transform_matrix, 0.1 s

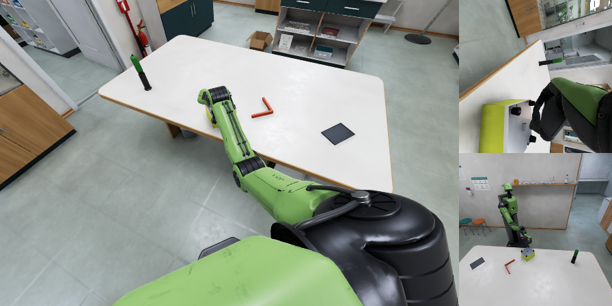R 733 -192 910, 44 -50 -75, 76 66 0, 0, tips 17 40 106, 20 51 108, 6 43 70, -10 40 62. Base. Head -22 56. Camera 116 -27 1435, 52 -21 -83, -38 -93 0
matrix: -0.488 0.755 0.438 0.733 0.566 0.655 -0.500 -0.192 -0.665 0.004 -0.747 0.910; gripper: 0.000; thumb: 0.017 0.040 0.106; index: 0.020 0.051 0.108; middle: 0.006 0.043 0.070; ring: -0.010 0.040 0.062
base: 0.000 0.000 0.000
head: -0.385 0.977

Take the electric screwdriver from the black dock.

gripper: 0.018; thumb: 0.017 0.019 0.122; index: 0.018 0.079 0.126; middle: 0.005 0.050 0.101; ring: -0.010 0.041 0.062
head: -0.385 0.975
